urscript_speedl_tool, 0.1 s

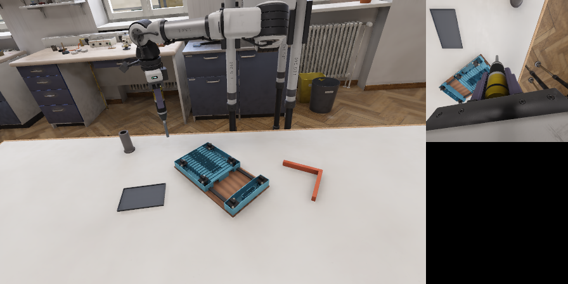R -215 336 727, 0 100 0, -32 0 95, 33. Base. Camera 573, -5 58 81, 100 8 0

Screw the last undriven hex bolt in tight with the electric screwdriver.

speedl(in_tool([-0.211, -0.046, 0.021, 0.07, -0.04, 1.05]), a=5)
rq_move(255)
set_base([0.000, 0.000, 0.00])
